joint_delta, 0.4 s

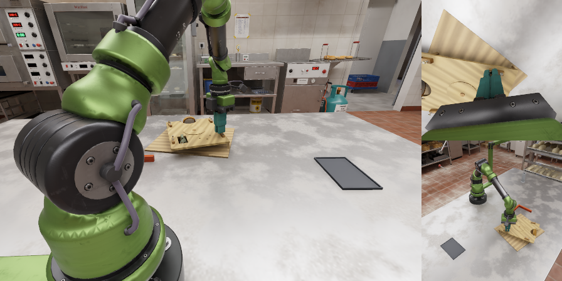R joints 36 43 24 84 -38 66 -150, 463 -172 58, 0 -1 -100, -82 -57 0, 5. Camera -174 -122 314, 90 -2 -43, -3 -100 -1

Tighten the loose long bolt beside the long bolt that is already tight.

R457494438492556494778502
